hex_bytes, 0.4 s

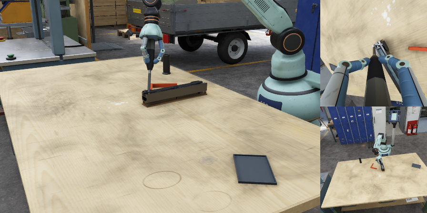R -44 307 1395, -4 92 -39, 53 35 77, 23, tips 0 -17 145, 20 10 146, -17 10 145. Base. Camera 489, 0 34 94, 100 1 0

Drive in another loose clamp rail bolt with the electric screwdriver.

7D67BA7927C28267FEF0E800800800800800800800800800800800800
